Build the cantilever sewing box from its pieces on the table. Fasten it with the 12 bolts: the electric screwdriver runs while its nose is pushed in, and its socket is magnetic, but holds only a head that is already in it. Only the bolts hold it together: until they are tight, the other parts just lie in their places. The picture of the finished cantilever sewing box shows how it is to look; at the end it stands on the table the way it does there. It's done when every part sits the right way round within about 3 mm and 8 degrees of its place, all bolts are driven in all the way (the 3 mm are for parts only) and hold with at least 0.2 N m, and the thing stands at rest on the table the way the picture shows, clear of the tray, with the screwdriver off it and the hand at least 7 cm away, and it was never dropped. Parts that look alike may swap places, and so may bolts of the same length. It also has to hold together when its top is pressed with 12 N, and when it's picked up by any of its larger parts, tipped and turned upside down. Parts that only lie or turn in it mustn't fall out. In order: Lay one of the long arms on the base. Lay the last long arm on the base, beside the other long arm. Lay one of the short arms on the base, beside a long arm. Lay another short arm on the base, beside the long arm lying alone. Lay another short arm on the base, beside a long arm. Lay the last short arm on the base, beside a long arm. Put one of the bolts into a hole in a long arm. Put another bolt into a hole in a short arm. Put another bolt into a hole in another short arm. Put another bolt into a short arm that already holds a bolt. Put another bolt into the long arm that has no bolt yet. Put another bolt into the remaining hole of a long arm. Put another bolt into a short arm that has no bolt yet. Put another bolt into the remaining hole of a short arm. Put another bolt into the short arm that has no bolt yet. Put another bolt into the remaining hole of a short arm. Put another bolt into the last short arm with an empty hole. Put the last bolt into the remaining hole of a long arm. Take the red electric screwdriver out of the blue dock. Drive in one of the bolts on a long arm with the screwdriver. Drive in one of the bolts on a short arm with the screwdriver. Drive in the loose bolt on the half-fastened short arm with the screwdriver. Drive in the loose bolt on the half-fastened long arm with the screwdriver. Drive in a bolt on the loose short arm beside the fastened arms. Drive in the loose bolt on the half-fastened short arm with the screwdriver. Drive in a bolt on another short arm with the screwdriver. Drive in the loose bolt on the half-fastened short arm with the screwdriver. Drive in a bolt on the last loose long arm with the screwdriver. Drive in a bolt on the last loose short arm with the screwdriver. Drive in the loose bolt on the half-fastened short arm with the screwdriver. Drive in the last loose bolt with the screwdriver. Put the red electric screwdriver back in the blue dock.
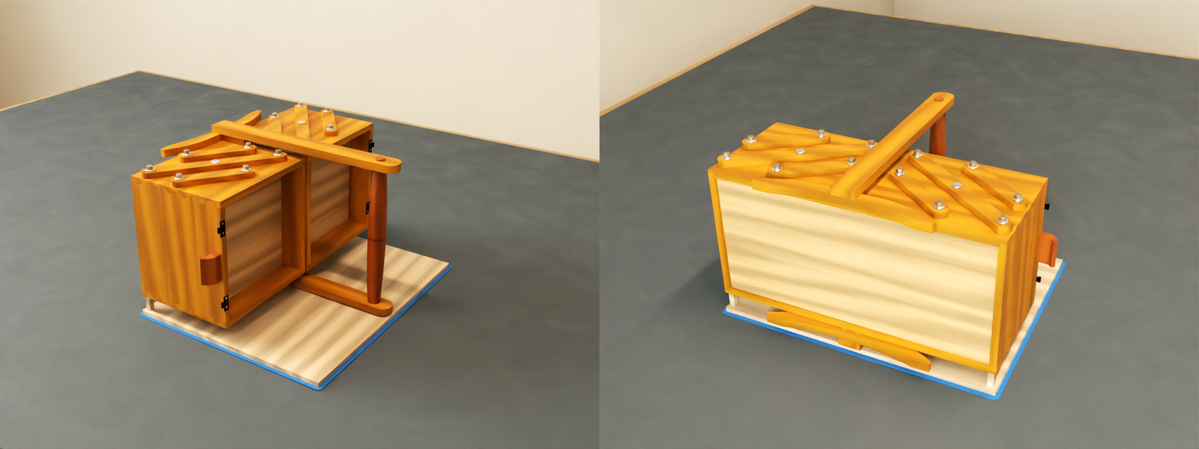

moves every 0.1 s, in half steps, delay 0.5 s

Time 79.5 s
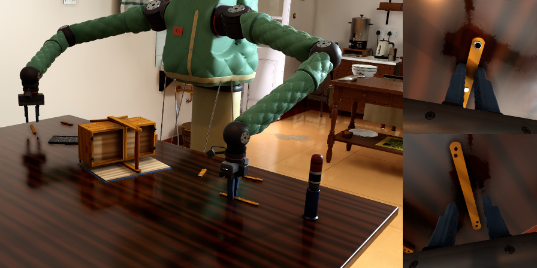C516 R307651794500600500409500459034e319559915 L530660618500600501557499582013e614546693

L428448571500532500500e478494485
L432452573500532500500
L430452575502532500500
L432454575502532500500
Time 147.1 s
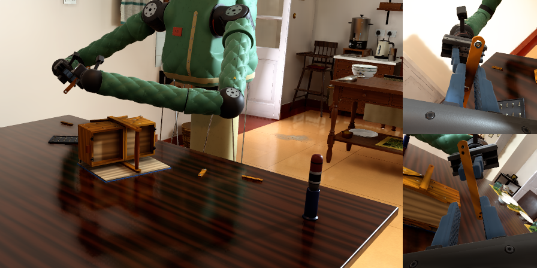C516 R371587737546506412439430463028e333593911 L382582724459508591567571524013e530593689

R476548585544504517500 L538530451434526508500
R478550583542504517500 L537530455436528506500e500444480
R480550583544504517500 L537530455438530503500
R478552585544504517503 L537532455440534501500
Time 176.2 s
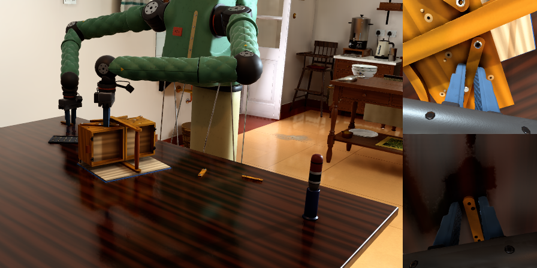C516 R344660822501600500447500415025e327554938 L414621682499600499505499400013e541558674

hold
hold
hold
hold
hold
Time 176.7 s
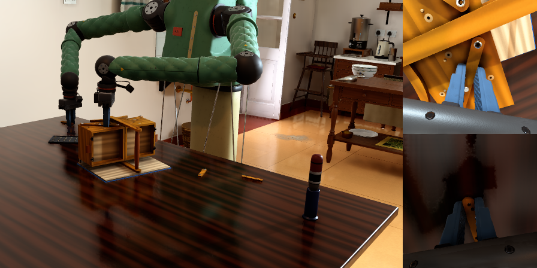C516 R344660823501600500447500415014e327554938 L414621682499600499505499400013e541558674

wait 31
L502500502
L502500502500500500515
L502500502500500500507
hold
R502498500
hold
hold
R504488498 L500490502
R505468491 L497470504502500502500
R509446477498498500500 L485452512511496507500
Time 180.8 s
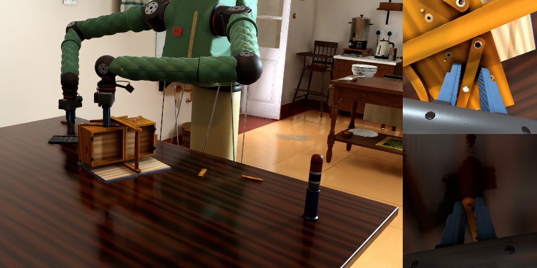C516 R344660823501600500447500415014e327554938 L414621682499600499505499400020e541558674

R517432456492492497500 L473444523528492515500e488502501
R523428439483486492500 L461446531543488521503
R524426429472480487500 L458450533553484524500
R525426424464476484500 L456454534559484523505
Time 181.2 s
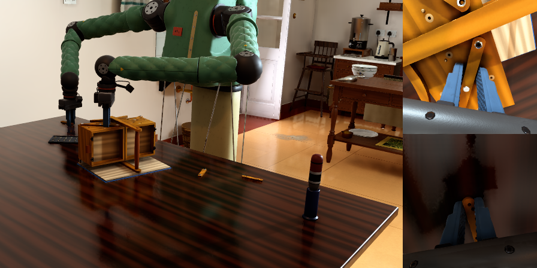C516 R344659822501600500447500415014e327554938 L414621682499600499505499400020e541558674

R525430424460474485500 L456456534561486523500
R525434424458474487500 L456458536561486521503
R525436424456474489500 L456462538561486519500
R529436422455474491500 L454462540563488519503e469566526
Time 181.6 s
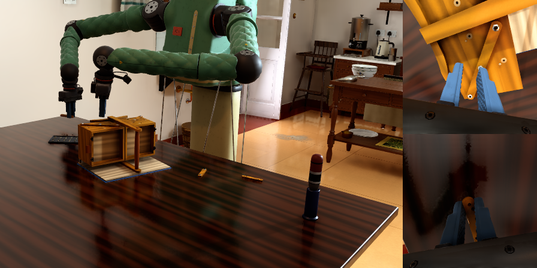C516 R347647814503600494451496413014e326553936 L408611686490598517509518402022e541558674

R529438422453476494500 L454464538563490519500
R529444424453478494500 L456464536563490519503
R529444422453478496500 L454466538564492516500
R529444420451480498500 L454466538562494515500
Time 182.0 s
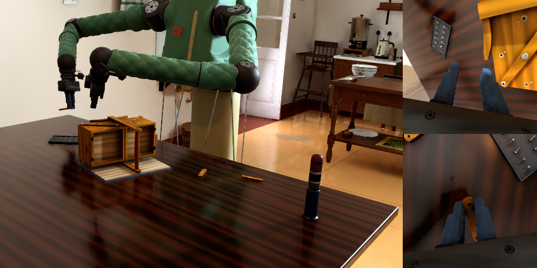C516 R352633798517594469467476409014e325550937 L398602693472580553514558420030e540568677

R530442418449482498500 L450464540560496515500e439574548
R531442420452484500500 L454468538548498510500
R531444420450486502500e496556452 L460472539529500507500
R529446420450488502500 L472482532
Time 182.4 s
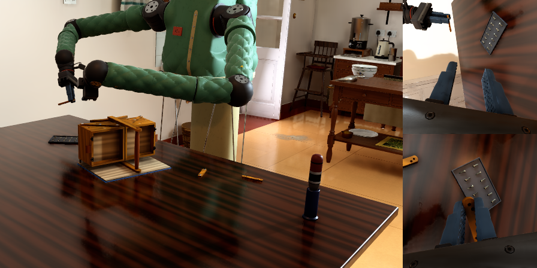C516 R357620781529578445481448417014e325552935 L388595702459545579509589455036e535582683

R531446420450490502500 L488490518
R535448421450492504500
R537450419448492504500
R535450419452496504500
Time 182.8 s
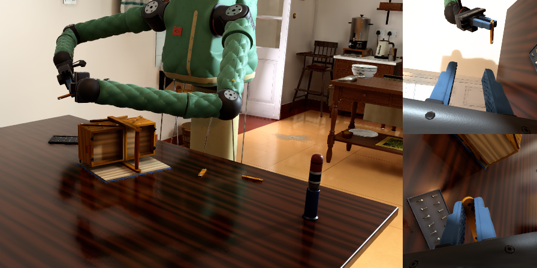C516 R363608764539555426490423437014e324559929 L378588710455506589502600494036e525597692

R530450418460498503500
R527452424472500503500
R526462434482500502500
R521474455
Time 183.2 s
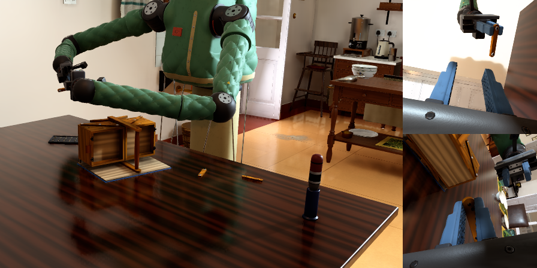C516 R369598747545527415496405468014e326575919 L374586714455501589501600499036e522599694

R513486478
hold
R502498504
hold
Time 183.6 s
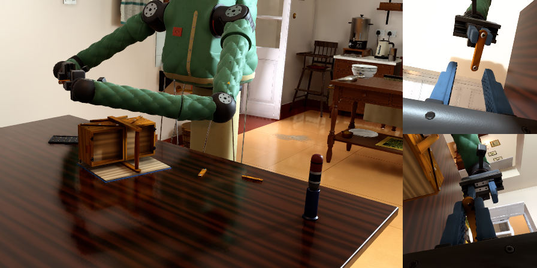C516 R375588730547503412499400496014e334599904 L373586714455501589501600499036e522599694

L502496500502500502500
hold
L504498502500500500500
hold
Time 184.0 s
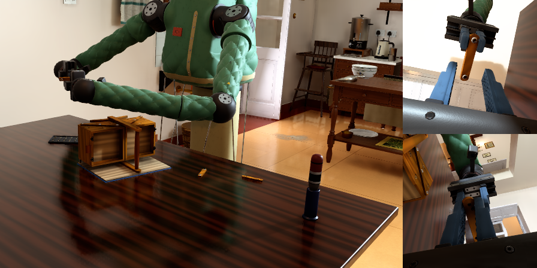C516 R377585724546500411500400499014e334601897 L374586714455501589501600499036e522599694

hold
hold
hold
hold
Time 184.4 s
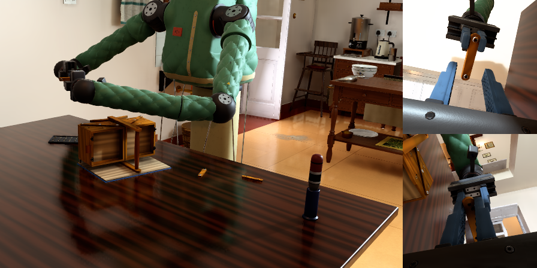C516 R377585724546500411500400499014e334601897 L373586714455500589500600500036e521599694

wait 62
L499498506506500503492
L494500521520498512500
L490502535528498515490
L486498538528498515500e464572567
L488492532522498511500e461560563
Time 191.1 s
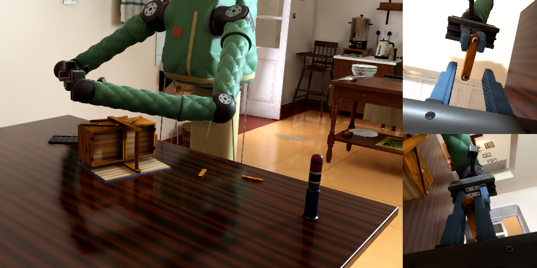C516 R377585724546500411500400499014e334601897 L374586714455501589500600499036e522599694

L493496525
L498494514
L499500510
hold
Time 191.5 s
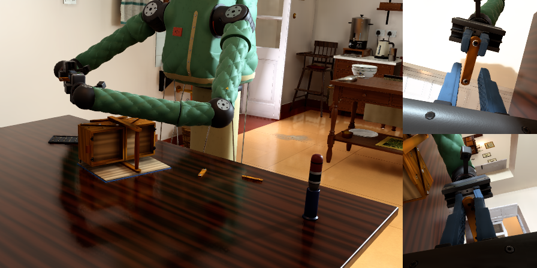C516 R377585724546500411500400499014e334601897 L372587718454488588494599511024e520607700

hold
L500502502500502500476
hold
hold
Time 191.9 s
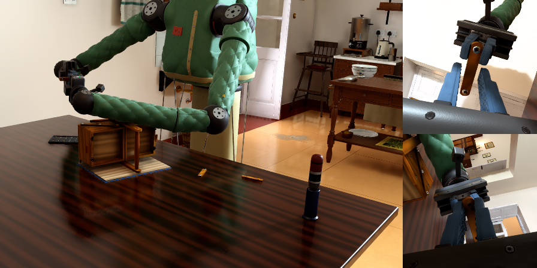C516 R377585724546500411500400499014e335601897 L370585723454477586489597520024e517615708

hold
L500500502
hold
hold
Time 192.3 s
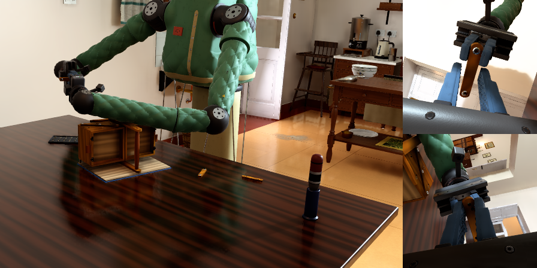C516 R377585724546500411500400499014e335601897 L370585723455477586489597520018e516615708

hold
hold
hold
hold
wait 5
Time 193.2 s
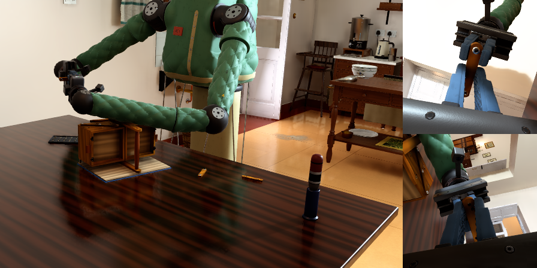C516 R377585724546500411500400499014e335601897 L370585723455477586489597520013e516615708

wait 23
R504498500498500500514
hold
R504498498500500500500
R502496498
R502496502
R496500519
